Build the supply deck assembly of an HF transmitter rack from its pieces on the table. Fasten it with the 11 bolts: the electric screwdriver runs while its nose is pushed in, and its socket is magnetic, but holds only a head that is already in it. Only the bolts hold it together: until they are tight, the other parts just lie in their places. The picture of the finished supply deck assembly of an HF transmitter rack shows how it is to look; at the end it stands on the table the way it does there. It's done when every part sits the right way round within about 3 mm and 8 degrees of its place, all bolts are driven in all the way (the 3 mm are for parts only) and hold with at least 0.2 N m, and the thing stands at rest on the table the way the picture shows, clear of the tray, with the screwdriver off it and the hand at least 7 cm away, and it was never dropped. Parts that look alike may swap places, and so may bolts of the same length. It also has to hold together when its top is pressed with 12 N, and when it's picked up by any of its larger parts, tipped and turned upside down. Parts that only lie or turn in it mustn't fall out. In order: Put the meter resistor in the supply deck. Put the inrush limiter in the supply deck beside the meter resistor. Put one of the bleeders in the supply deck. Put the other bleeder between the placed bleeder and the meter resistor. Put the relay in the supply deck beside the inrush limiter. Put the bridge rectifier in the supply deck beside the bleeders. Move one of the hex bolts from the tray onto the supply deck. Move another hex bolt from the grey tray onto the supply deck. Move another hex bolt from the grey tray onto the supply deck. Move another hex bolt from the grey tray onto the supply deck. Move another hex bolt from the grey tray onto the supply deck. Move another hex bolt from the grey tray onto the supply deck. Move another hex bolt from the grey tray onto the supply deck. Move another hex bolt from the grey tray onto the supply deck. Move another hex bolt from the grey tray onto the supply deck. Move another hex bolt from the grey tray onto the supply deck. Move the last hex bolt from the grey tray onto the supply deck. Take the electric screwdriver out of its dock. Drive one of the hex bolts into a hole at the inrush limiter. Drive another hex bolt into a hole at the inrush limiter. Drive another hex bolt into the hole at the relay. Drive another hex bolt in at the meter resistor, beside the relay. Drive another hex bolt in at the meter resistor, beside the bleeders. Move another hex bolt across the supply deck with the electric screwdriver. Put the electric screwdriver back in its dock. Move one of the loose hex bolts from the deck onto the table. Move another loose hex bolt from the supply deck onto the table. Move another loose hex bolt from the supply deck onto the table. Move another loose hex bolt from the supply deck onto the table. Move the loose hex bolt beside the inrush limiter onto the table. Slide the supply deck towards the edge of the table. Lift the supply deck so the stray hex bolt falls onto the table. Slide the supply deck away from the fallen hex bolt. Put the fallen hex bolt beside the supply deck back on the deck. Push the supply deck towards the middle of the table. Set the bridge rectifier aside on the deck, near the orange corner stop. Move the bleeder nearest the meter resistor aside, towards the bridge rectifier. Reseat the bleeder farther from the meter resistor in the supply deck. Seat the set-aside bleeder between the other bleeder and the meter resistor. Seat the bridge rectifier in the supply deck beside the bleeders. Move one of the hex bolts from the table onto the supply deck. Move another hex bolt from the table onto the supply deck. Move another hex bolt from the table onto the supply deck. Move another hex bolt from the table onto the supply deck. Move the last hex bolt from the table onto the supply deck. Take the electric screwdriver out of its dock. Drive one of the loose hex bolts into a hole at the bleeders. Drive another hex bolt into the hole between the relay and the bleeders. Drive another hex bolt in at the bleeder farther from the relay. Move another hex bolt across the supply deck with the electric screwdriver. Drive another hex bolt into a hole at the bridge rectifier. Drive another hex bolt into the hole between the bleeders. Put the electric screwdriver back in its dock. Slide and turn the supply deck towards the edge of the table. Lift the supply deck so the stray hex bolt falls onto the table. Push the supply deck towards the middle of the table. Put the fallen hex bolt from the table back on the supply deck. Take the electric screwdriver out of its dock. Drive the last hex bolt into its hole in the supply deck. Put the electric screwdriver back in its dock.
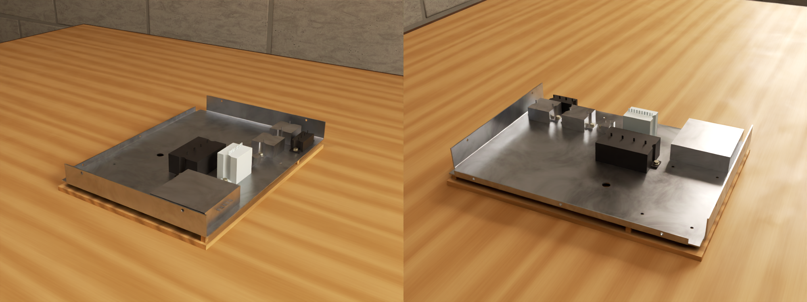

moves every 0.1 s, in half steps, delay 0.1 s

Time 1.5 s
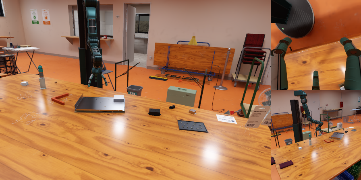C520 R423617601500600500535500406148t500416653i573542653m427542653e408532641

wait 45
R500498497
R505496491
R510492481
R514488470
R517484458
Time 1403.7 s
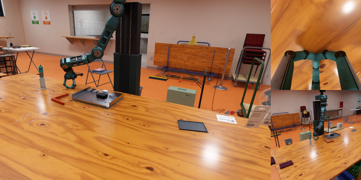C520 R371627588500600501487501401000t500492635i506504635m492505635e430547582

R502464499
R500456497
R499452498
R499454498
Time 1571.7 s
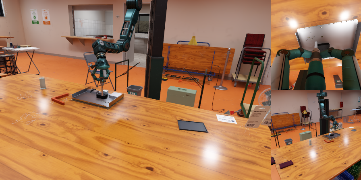C520 R450587521500600501453500588024t500479635i518510634m484509633e478532591

R505496493i486487487m512495494
Ri486487487m511495494
R500498500498500501500i486487487m511495494
Ri486487487m511495494
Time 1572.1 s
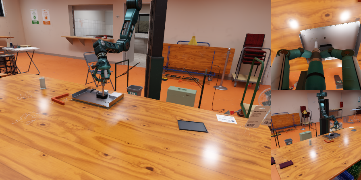C520 R452587518500600500453500588024t500479635i518510634m484509633e478532590

Ri486487487m511495494
Ri486487487m511495494
Ri486487486m511496494
Ri486487486m511496494
Ri486487486m511496494
Ri486487486m511496494
Rt500513488i485487486m511496494
Ri485487486m511496494
Ri486487487m511496495
Ri486487487m511496495
Ri486487487m511496495
Ri486487487m511496495
Ri486487487m511496495
R500500500i486487486m511496495
R499506498i486487486m511496495
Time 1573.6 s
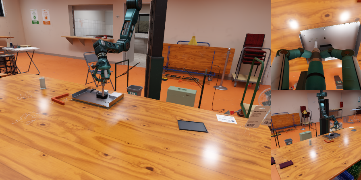C520 R452587518500600500453500588024t500479635i518510634m484509633e478532590

R495514497i486487486m511496495
R493520495500500497500i486487486m510496495
R494522492i486487486m510496495
R492524494502500499500i486487486m510496495
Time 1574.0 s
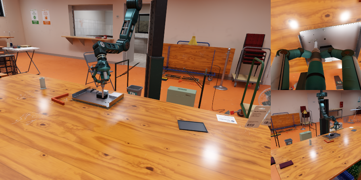C520 R451590517500600500453500588024t500479635i518510634m484509633e478531589

R493524495i486487486m510496495
R497518497i486487486m510496495
R499510498499500498500i486487486m510496495
R500504500i486487486m510496495
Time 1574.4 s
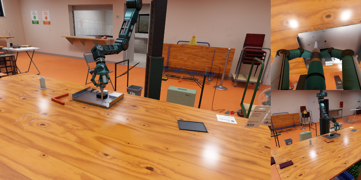C520 R450595516501600501453500588024t500479635i518510634m484509633e476530587

R500500503i486487486m510496495
Ri486487486m510496495
Ri486487486m510496495
Ri486487486m510496495
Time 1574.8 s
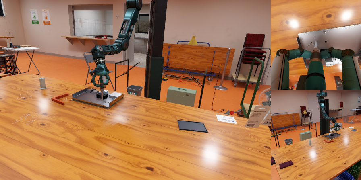C520 R450596516502600500453501588024t500479635i518510634m484509633e476530587

Ri486486486m510496495
Rt500514488i486486486m510496495
Ri486486486m510496496
R497498500500502500500i486486486m510496496
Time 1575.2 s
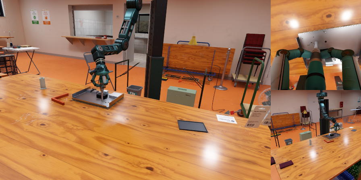C520 R450596516502600500453501588024t500479635i518510634m484509633e476530587

R496496501i486486486m510496496
R490496503500506500500i486486486m510496496
R484498508500508500500i486486486m510496496
R479498512500508500500i486486486m510496496
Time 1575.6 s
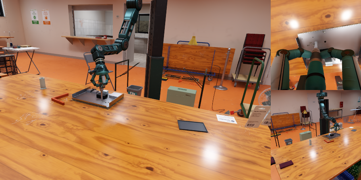C520 R449595517502600500455500589024t500479635i518510634m484509634e476530587

R479498515500510500500i486486486m510496496
R479498515500510500500i486486486m510496496
R482498513i486486486m510496496
R488498507500504500500i486486486m510496496
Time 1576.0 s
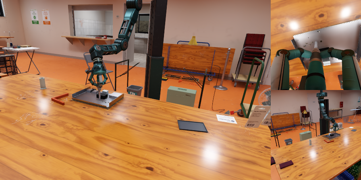C520 R445596519502600500461500592024t500479635i518510634m484509634e475530589

R493498504i486486486m510496496
Ri486486486m510496496
Ri486486486m509496496
Ri486486486m509496496
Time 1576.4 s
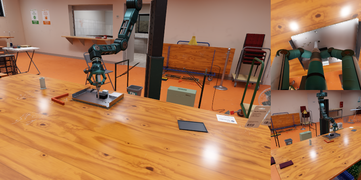C520 R443595521502600500463500593024t500479635i518510634m484509634e474530589

Ri486486486m509496496
Ri486486486m509496496
Ri486486486m509496496
Ri486486486m509496496
Ri486486486m509496496
R500496500i486486486m509496496
Ri486486486m509496496
R500496500i486486486m509496496
Ri486486486m509496496
Ri486486486m509496496
Ri486486486m509497496
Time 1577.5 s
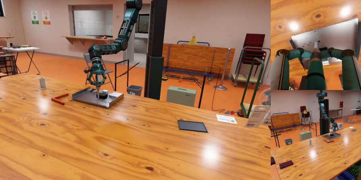C520 R443595520502600500463500593024t500479635i518510634m484509634e474530589

Ri486486486m509497497
Ri486486486m509497497
Ri486486486m509497497
Ri486486486m509497496
Ri486486486m509497497
Ri486486486m509497497
Ri486486486m509497497
Ri486486486m509497497
Ri486486486m509497497
Ri486486486m509497497
Ri486486485m509497496
R498498504i486486485m509497496
R495500507497500497500i486486486m509497497
R492502506496500495500i486486486m509497497
R491500505498500494500i486485486m509497497
R488498505496500493500i486485485m509497496
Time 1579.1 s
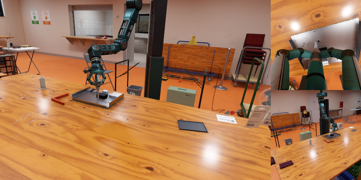C520 R442595521504600499463503593024t500479635i518510634m484509634e473530590

R488498505495500491500i486485485m509497496
R488500505497500490500i486485486m509497497
R488500505497500490500i486485486m509497497
R487500506495500491500i486485486m508497497
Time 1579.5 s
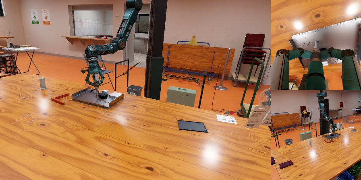C520 R440596522511599496463508593024t500479635i518510634m484509634e470529590

R487500506495500491500i486485485m508497496
R488500507497500490500i486485485m508497496
R489498506497500490500i486485486m508497497
R491500505496500493500i486485486m508497497
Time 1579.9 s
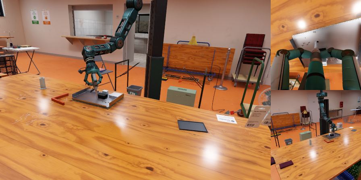C520 R437596523518598493464513592024t500479635i518510634m484509634e466527589

R491500505496500493500i486485486m508497497
R491500505496500493500i486485486m508497497
R490498503498500494500i486485486m508497497
R493500504499500496500i486485486m508497497
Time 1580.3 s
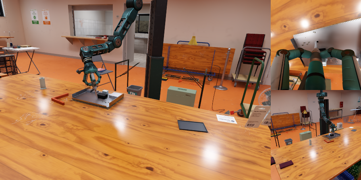C520 R435596524524597491465518592024t500479635i518510634m484509634e463526589

Ri486485486m508497497
R498498501i486485486m508497497
Ri486485486m508497497
R497496503i486485486m508497497
R497496503i486485486m508497497
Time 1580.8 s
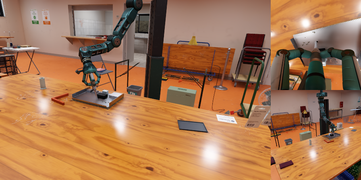C520 R435596524525596490465518592024t500479635i518510634m484509634e461525588

R494496502i486485486m508497497
R491498505i486485486m508497497
R489498506i486485486m508497497
R491500505i486485486m508497497
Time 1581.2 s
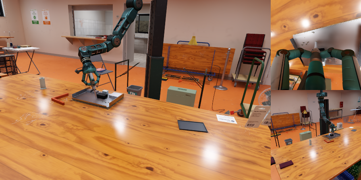C520 R433596525525596490465518592024t500479635i518510634m484509634e460524588

R493500504i486485486m508497497
R493502504i486485486m508497497
R494502502i486485486m508497497
Ri486485486m508497497
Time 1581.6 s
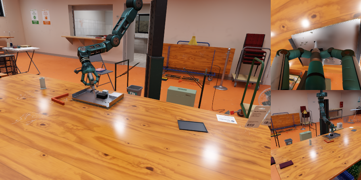C520 R432596526525596490465518592024t500479635i518510634m484509634e459524588

R499500498i486485486m508497497
Ri486485485m508497497
R500498500i486485485m508497497
Ri486485485m508497497
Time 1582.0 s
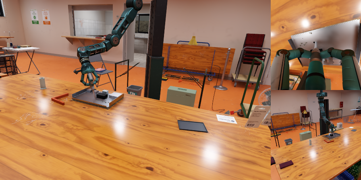C520 R431597526525596490465518592024t500479635i518510634m484509634e458523588

Rt500514487i486485485m508497497
Ri486485485m508497497
Ri486485485m508497497
Ri486485486m508497497
Ri486485486m508497497
Ri486485485m508497497
Ri486485485m508497497
Ri486485485m508497497
Ri486485485m508497497
Ri486485485m508497497
Ri486485485m508497497
Ri486485485m508497497
R500500500i486485485m508497497
R500502500i486485485m508497497
R501502502i486485485m508497497
R503502500i486485485m508497497
